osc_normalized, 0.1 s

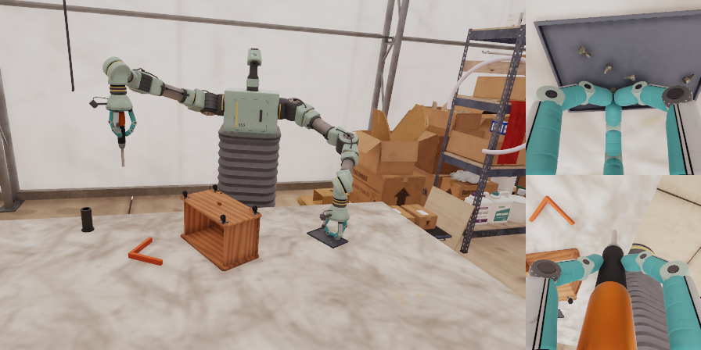R 538 -486 392, 3 3 -100, -100 -4 -3, 22, tips 0 -21 144, 16 9 144, -15 9 144. L 551 392 4, -1 1 -100, -42 -91 -1, 4, tips 0 10 133, 9 -5 133, -9 -5 132. Base. Camera 1898 41 705, -95 2 -31, 0 100 6

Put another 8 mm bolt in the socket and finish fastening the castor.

[0.000, 0.000, 0.000, 0.000, 0.000, 0.000, 0.89, 0.000, 0.000, 0.000, 0.000, 0.000, 0.000, 0.000, 0.000, 0.000, 0.000, 0.000, 0.000, 0.000, 0.000, 0.000, 0.94, 0.000, 0.000, 0.000, 0.000, 0.000, 0.000, 0.000, 0.000, 0.000, 0.000, 0.000, 0.000]
